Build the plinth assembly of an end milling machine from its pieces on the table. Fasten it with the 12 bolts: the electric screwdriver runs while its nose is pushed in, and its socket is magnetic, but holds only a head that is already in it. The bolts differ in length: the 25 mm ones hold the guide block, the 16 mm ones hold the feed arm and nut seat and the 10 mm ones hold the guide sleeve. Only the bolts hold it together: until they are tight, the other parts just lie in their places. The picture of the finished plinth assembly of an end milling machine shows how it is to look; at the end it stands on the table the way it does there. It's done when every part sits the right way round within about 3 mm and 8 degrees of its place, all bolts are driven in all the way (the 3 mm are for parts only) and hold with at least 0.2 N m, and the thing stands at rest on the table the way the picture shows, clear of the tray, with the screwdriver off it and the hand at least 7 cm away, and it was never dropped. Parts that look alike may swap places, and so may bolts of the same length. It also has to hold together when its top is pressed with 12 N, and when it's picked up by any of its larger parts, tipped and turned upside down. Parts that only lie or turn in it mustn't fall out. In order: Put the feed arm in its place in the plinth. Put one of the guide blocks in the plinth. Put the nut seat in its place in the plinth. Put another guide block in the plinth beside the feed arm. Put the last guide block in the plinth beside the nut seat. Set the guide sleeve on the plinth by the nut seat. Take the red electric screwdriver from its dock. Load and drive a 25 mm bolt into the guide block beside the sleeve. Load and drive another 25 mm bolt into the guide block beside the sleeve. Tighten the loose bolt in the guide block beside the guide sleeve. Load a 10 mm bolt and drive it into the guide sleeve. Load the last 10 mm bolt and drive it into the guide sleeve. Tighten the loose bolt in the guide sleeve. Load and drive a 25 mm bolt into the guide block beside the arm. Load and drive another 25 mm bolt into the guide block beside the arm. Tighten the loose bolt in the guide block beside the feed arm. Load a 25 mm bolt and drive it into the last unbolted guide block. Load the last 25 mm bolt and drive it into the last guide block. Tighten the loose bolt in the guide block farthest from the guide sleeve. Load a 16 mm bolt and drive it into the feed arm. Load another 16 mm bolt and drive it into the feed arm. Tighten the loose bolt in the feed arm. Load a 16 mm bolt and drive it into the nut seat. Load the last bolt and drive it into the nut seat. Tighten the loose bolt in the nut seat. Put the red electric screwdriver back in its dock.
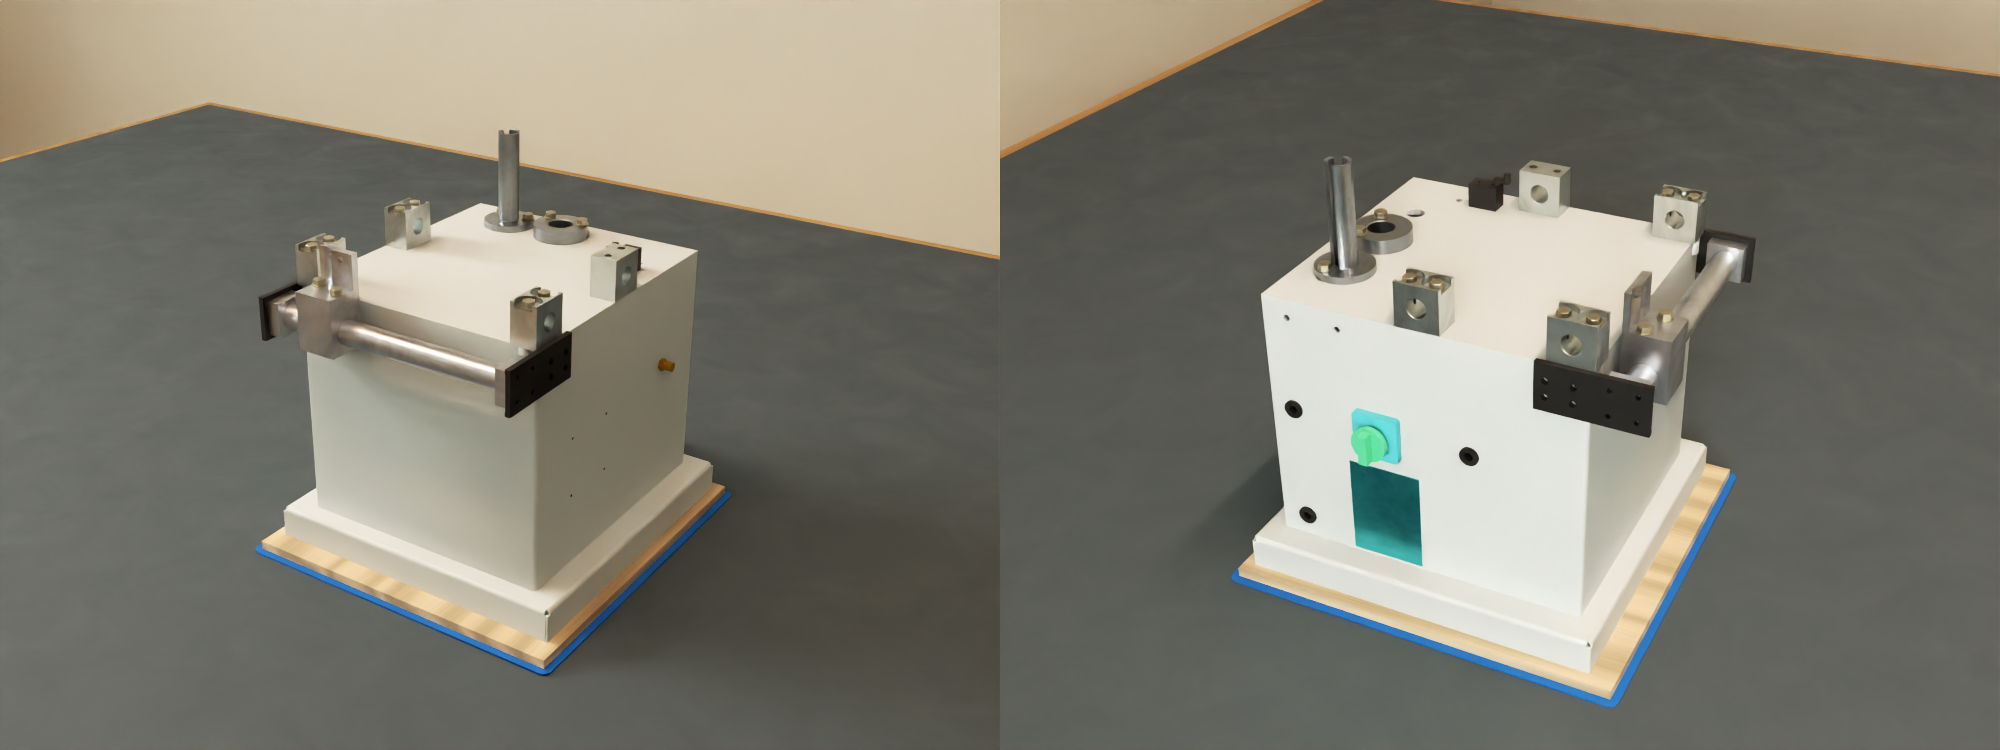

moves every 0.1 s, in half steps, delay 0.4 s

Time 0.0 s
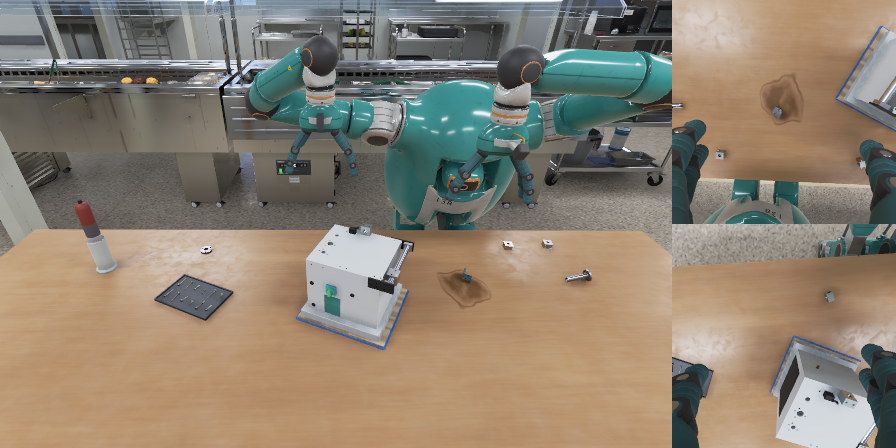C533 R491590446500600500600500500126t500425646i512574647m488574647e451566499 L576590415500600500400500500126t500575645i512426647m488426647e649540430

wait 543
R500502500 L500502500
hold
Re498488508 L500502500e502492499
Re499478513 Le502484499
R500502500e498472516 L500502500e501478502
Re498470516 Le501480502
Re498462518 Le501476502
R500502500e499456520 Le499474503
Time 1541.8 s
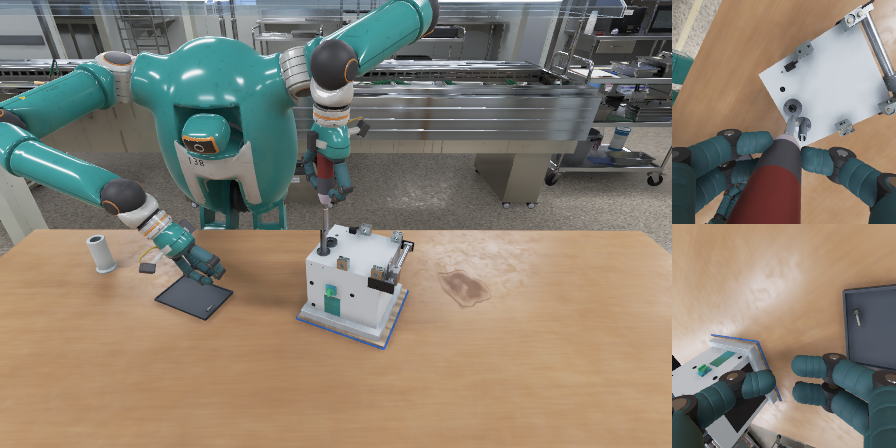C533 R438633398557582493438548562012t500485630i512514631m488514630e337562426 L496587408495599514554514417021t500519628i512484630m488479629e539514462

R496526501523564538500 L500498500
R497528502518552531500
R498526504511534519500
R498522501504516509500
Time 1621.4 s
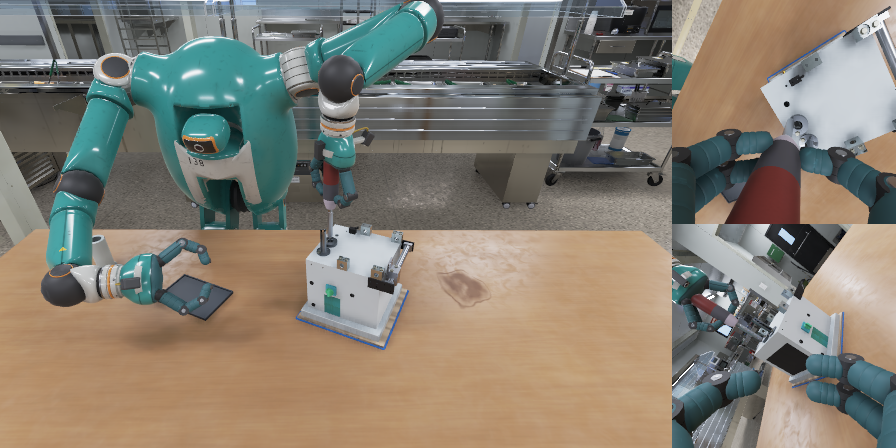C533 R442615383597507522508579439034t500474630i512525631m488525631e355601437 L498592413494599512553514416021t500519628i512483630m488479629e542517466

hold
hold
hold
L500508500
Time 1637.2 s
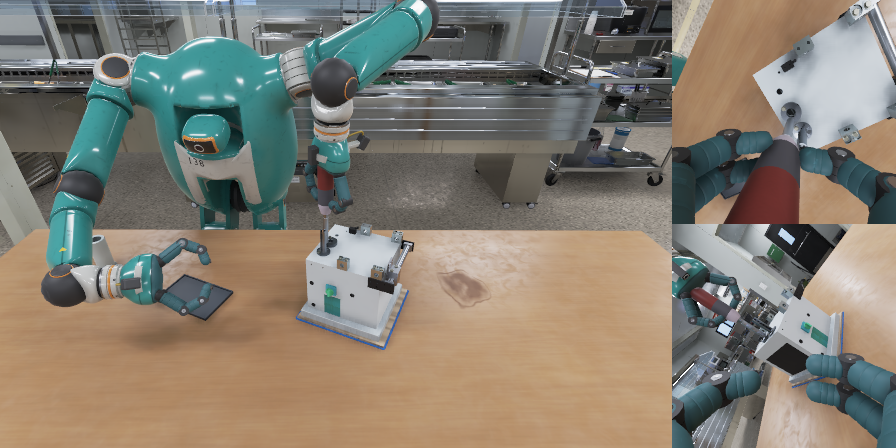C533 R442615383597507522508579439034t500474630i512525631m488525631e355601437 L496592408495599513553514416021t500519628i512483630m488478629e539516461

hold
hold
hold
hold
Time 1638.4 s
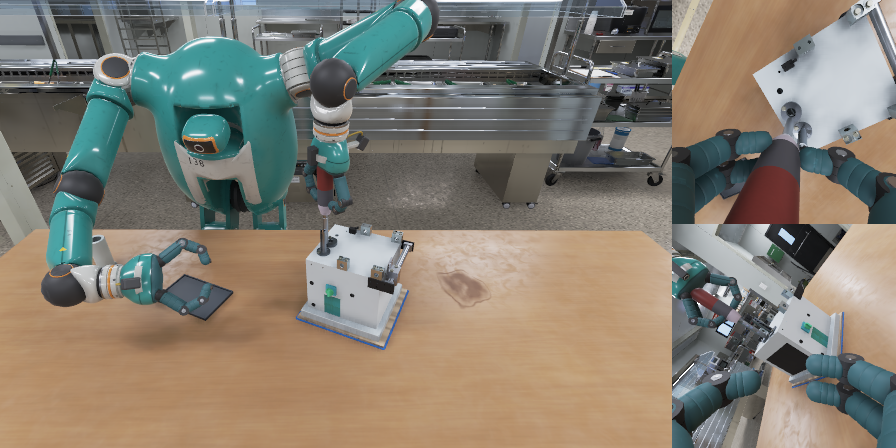C533 R442615383597507522508579439034t500474630i512525631m488525631e355601437 L495592408495599513554513417021t500519628i512483630m488479629e539516461

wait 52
R499500498
R485498503503500505500 L503502501
R467496505508502512500 L503496501
R437492511515504519500 L502486499
R413486517521504527500 L497474499
R402484522524506532500 L481468503499498498500m500512494
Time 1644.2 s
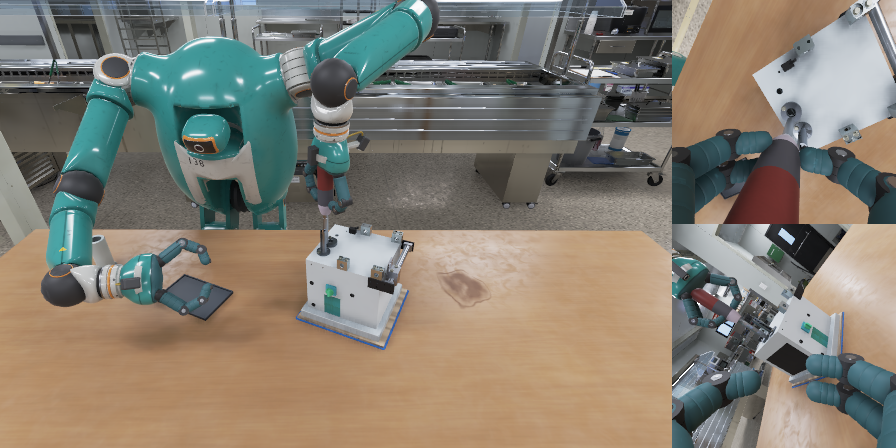C533 R442615383597507522507579440034t500474630i512525631m488525631e353601438 L496592408495599512553513416021t500519628i512483630m488479629e539516461

R400486526524506532500 L458478509499496498500
R397488526524508532500 L431494515500494500500
R399484522524510532500 L411502519500490500500
R401486521524512532500 L404508521500488500500e455476465
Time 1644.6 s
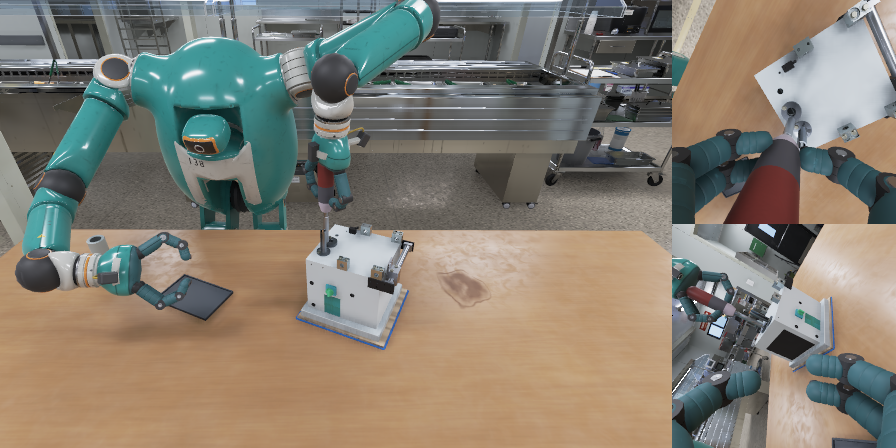C533 R427613385596521520492586449034t500474630i512525631m488525631e334599441 L495588408495599512554513417021t500519629i512483630m488479630e539515462

R402488520522512533500 L401508521500490500500
R401486518522512533500 L400508519500490500500
R401486518521514532500 L400512516501490502500
R400484519521518532500 L403510517501490502500
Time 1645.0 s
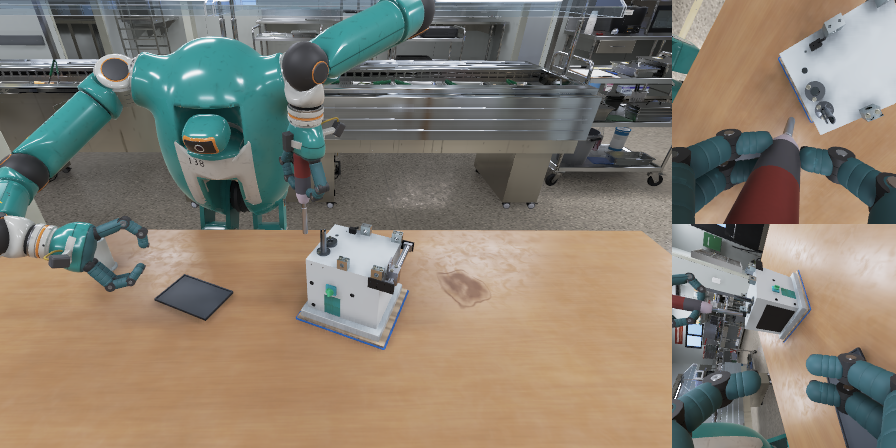C533 R405610391590540519467588467034t500474630i512525631m488525631e315589446 L479587411495599512558513420021t500519629i512483630m488479630e532511456

R399486522519518533500 L405508520500490500500e432482464
R400486526517520532500 L402508522500488500500
R401484525516520530500 L399506522498488501500
R400486524516522530500 L400508519499490503500
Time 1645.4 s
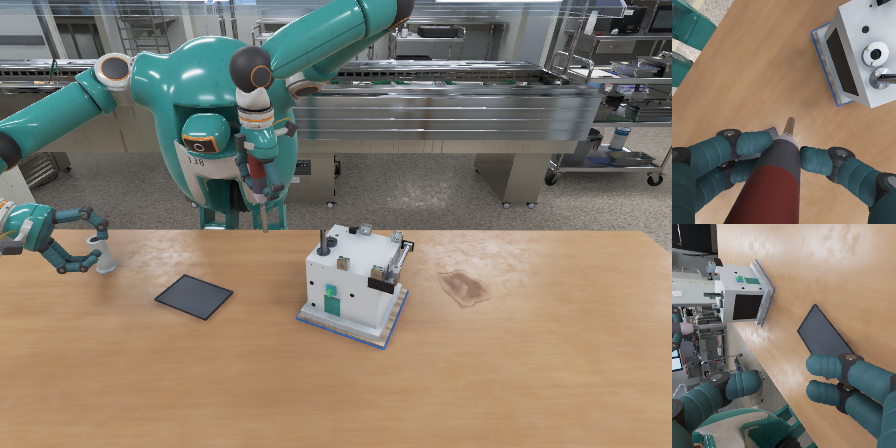C533 R386608394581556517447583483034t500474630i512525631m488525631e305580451 L461589415494599511564512424021t500519629i512483630m488479630e522508449

R401484521516522530500 L399508517499490503500
R401486521514524532500 L399510517501490502500e409492479
R404488521513526530500 L399508517500490500500
R403488524511526531500 L401506518500490500500
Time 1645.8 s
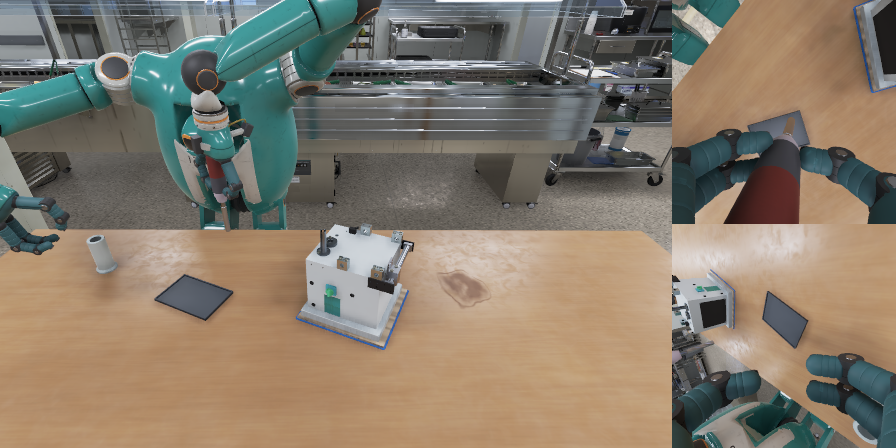C533 R364605399568572514427569503034t500474630i512525631m488525631e294568459 L439591420494599511570512430021t500519629i512484630m488479630e506505441

R402484522508526530500 L404502519498488501500
R403488524508528530500 L404508519499488503500
R403488524507528529500 L401508518499490503500
R401488525505528528500 L402508520500490500500
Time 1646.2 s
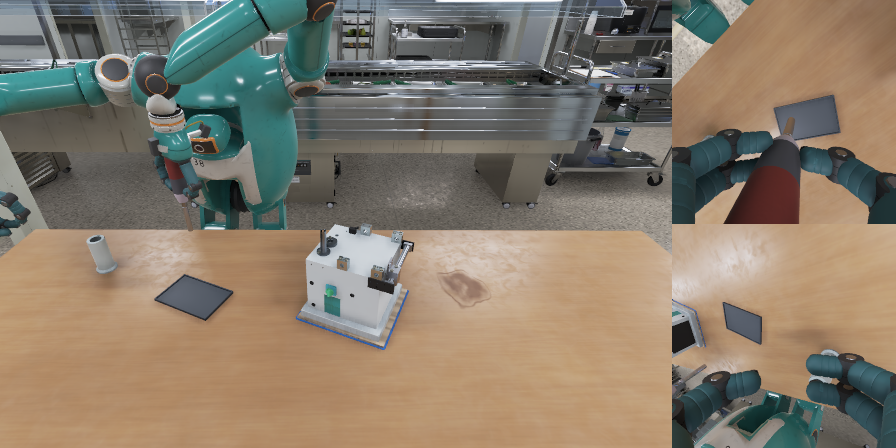C533 R340602404551586510416547527034t500474630i512525631m488525631e286554471 L415594424493599511576512436021t500519629i512484630m488479630e481504436

R401486525505530528500 L402510522500490500500
R400484524503530529500 L403510524501490502500
R401486521500530529500 L404510521499490503500
R404488519499530527500 L404510521498488501500
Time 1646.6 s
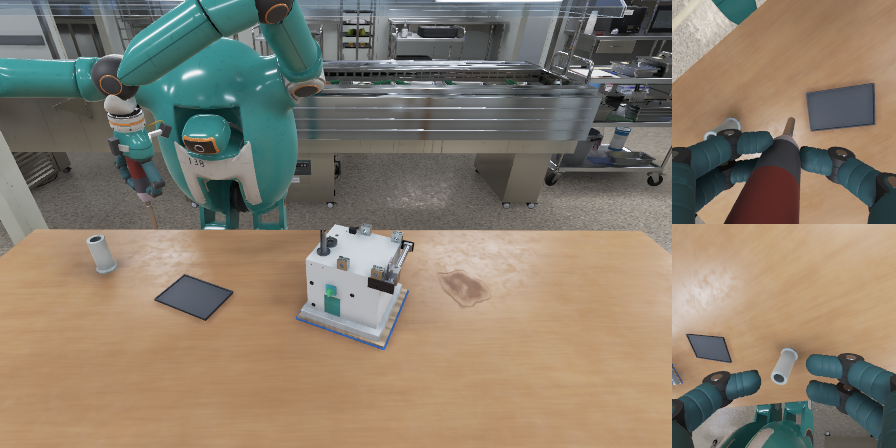C533 R318599410533594507415526547034t500474630i512525631m488525631e283544480 L393595428492599510581512442021t500519629i512484630m488479630e462506436

R410488520498530526500 L404510521498490501500
R427488517497524521500 L417518520501492502500
R450490512498516516500 L438528515501492502500
R474496505 L466540506
